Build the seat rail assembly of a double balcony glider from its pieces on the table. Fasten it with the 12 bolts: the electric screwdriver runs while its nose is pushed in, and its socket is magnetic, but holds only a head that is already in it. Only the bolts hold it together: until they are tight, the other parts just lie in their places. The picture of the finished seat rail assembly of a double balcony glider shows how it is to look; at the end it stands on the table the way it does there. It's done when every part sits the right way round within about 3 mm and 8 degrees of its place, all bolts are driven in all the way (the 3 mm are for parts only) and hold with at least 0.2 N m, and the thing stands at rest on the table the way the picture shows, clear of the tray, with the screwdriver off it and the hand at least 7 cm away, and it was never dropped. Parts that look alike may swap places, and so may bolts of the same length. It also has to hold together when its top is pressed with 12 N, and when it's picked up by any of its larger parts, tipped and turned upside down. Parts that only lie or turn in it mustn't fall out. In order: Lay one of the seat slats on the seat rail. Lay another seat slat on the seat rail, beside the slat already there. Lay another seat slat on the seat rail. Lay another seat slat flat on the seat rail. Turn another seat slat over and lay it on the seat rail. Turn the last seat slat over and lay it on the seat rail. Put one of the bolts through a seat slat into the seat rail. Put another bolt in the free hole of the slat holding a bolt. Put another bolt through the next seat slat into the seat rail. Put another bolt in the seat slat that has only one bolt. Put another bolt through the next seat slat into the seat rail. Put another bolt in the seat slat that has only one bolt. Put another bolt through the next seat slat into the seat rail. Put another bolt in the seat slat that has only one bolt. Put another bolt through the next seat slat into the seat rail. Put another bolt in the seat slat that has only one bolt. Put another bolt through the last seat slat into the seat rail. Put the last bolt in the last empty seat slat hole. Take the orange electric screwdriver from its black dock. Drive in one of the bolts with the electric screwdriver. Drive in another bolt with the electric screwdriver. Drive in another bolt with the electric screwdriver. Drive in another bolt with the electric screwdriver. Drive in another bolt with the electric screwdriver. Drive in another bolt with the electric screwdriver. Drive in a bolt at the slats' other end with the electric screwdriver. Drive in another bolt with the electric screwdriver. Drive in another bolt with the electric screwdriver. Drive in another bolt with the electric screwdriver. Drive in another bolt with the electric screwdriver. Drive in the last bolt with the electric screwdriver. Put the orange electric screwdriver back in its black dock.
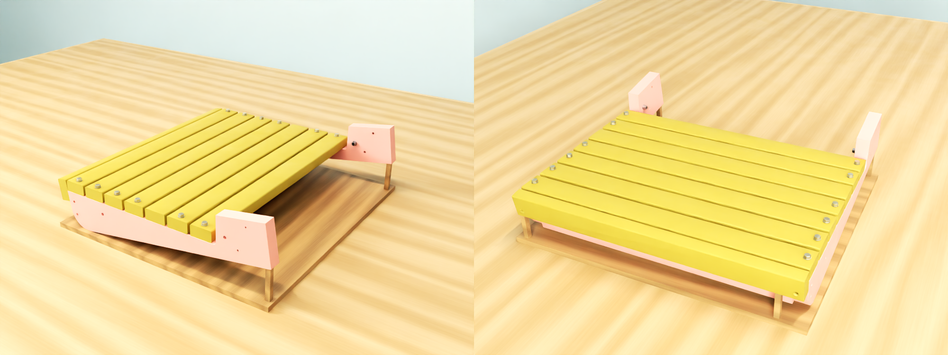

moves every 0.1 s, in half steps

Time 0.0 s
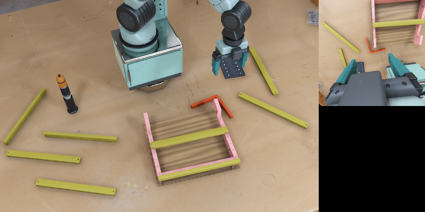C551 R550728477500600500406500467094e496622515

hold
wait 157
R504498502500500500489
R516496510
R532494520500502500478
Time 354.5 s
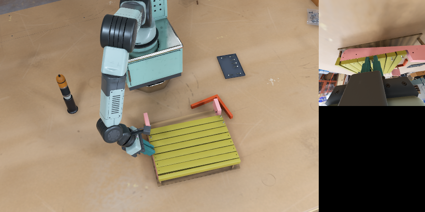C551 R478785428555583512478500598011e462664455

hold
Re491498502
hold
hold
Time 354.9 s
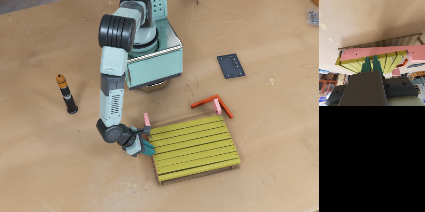C551 R478785428555583512478500598011e461664455

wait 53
R500498500
R496486501
R494474499500498500500
R504468499494488499500
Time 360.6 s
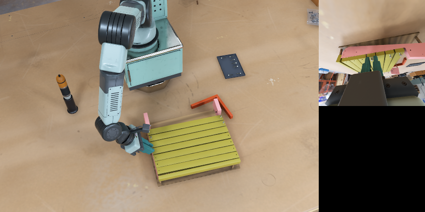C551 R478782428554583512477501597011e461662456

R524470501489476499500
R549476506482456500500
R570482512476438499500
R581488519472426497500
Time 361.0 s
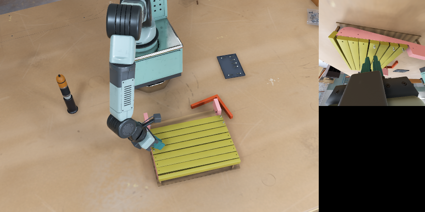C551 R489777430550585519444515582011e467657459

R584492524471422496500
R587492530471416493500
R584490532472416492500
R589490536473414489500
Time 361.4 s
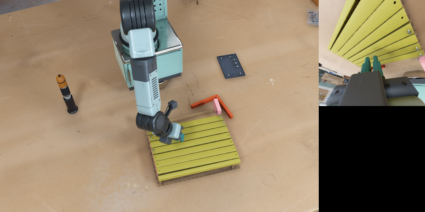C551 R508775436539588528410531529011e476654461

R586494538475418489500
R582496544475418489500
R578496547477416488500
R576496551479414487500
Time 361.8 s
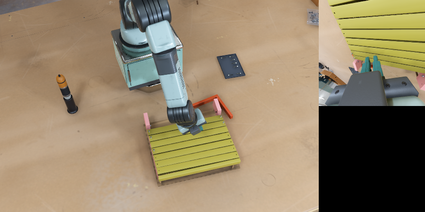C551 R525774446528590534414539466011e486653464

R576496551480414485500
R570498554483414486500
R567500556484414484500
R565500560484414484500e551500521
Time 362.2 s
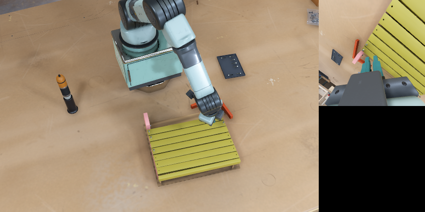C551 R540774458516592536457539419011e495652468

R563498564487414485500
R560498567490412485500
R559502568490412485500
R554502572492414484500
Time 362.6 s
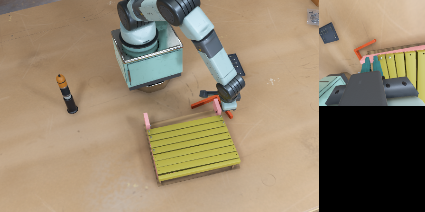C551 R553774472503594534521533408011e506653472

R548500577494414484500
R544502578496414485500
R543504581496412485500
R540504581499412486500
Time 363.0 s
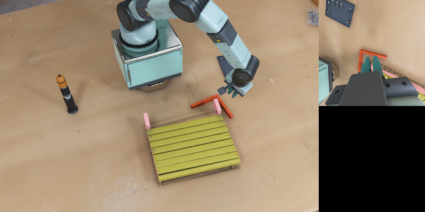C551 R562774489493595530576525440011e515654478

R538504580500412487500
R532504577501414489500
R528506581503412487500
R523508582504412489500
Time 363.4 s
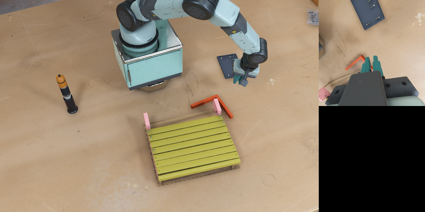C551 R568775506483596523599517499011e524657484

R521508582502414490500e545514538
R517506584505414491500
R513506585506412492500
R506512583506412495500
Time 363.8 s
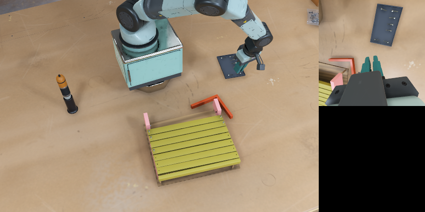C551 R572777525477596514579510560011e533661491

R502516578506418495500
R501510548506450498500
hold
R500500500500498500500
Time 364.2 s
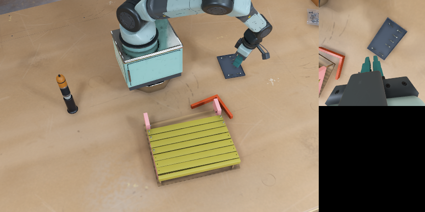C551 R572779533475596509557507582011e538664496

hold
hold
R500502503500498500500
R499510530503468500500
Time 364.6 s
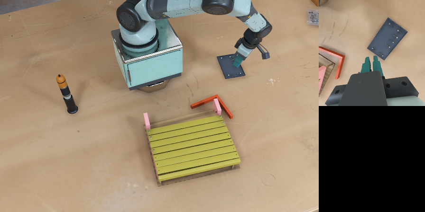C551 R572779534475596508554507584011e538664496

R496520561504434499500
R493526576507422499500
R492526572508426501500
R493528560507438502500
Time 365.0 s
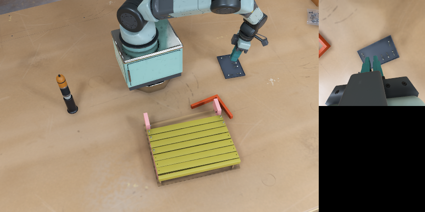C551 R570785549472596499503502600011e545671505

R494528546506452501500
R495526532503468500500
R497520518502482499500
R499512508500492500500
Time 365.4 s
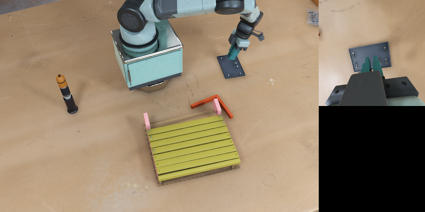C551 R569790555473596495482500598011e550676510

hold
hold
hold
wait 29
R502502499501500502500
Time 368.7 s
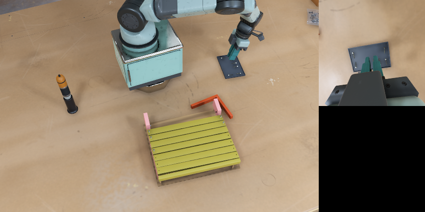C551 R569790555473596494481500598011e550677511

R508508501499500508500
R515514503497500515500
R519522505495500522500
R519526505495500522500
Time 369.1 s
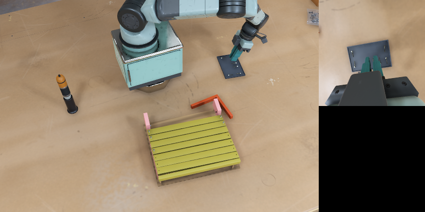C551 R572792555463593493482500598011e553684513

R513526503497500515500
R507522502
hold
R500504500
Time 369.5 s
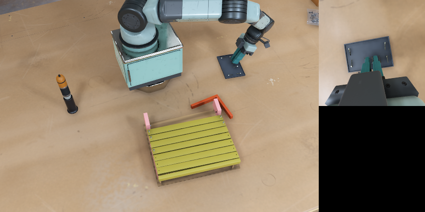C551 R574797556457590492482500598011e555692516

hold
R500500500
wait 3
R500502500
R501506502
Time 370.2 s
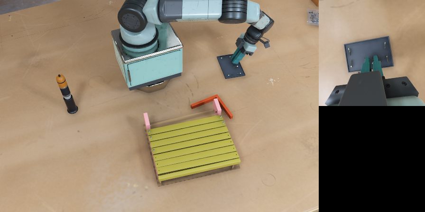C551 R574797556457590492481500598011e555691516

R501508502
R500508500
R500506500
R500506500
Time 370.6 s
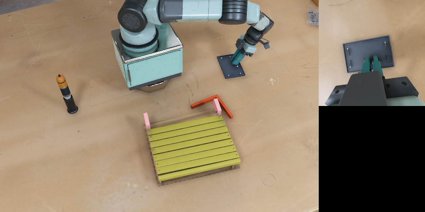C551 R574799556457590492481500598011e556693516

R500506500
R500506500
R500500500
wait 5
R500500500500500500497
R500500500500500500506
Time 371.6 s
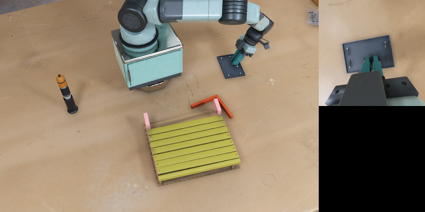C551 R574799556457590492481500598011e556693516

hold
hold
R500500500500500500497
hold
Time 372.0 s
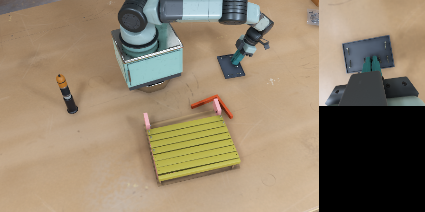C551 R574799556457590492481500598007e556693516

hold
hold
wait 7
R500492500500502500500
R500482500500506500500
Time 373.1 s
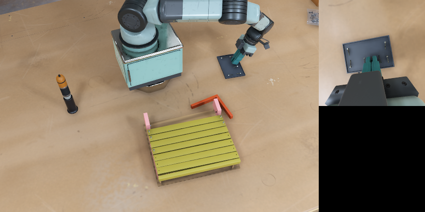C551 R574798556457590492483500598006e555693516

R494484499500522500500
R489492499500542500500
R486498499500560500500
R484498500500570500500
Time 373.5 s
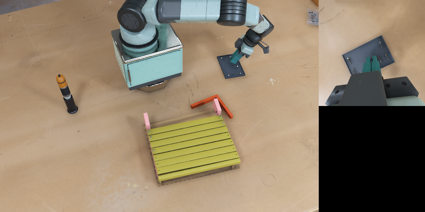C551 R572796556457590507516501599006e553690510

R486498501500574500500e479476455
R489498499502578499500
R490500498502576499500
R493500498501576502500
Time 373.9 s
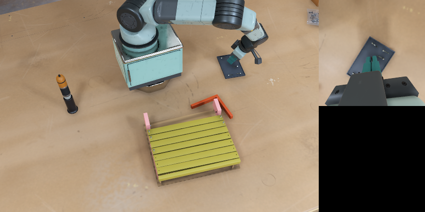C551 R569796556468590529566500575006e549684501

R498500501501574502500
R501500502500574500500
R501500502500568500500
R500500500502558499500
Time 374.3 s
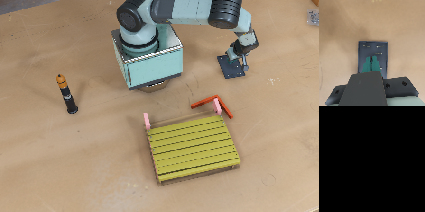C551 R569796556486590541595500532006e545679496

R500502500502538499500
R500506500500522500500
hold
R502502499500502500500
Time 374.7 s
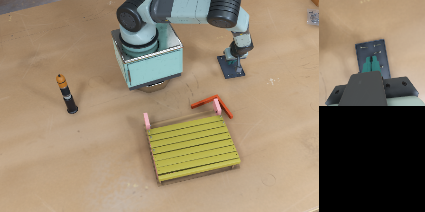C551 R569797556492590543598500518006e544677495

hold
hold
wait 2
R500502503
R500506503
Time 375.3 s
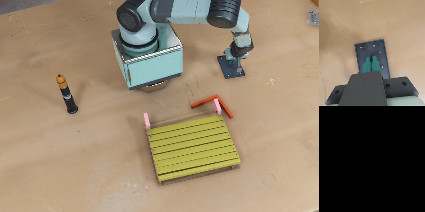C551 R569797556492590543598500518006e544677495

R498510501
R498510501
hold
R498502501500500500506
